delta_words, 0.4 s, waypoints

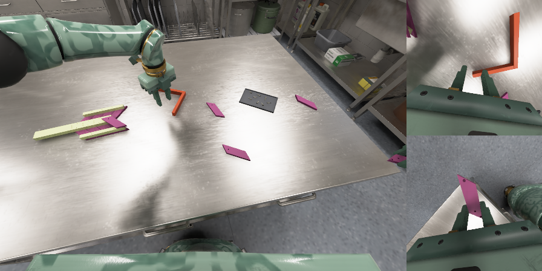R 576 410 196, 1 100 0, -36 0 -93, 27. L -149 411 440, -2 100 2, 68 -1 73, 34. Base. Head 0 56. Camera 480, 0 83 56, 100 0 0

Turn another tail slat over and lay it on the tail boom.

R up 1 near 1 tipaway 0 close 27 L up 1 near 1 tipaway 0 B522450411
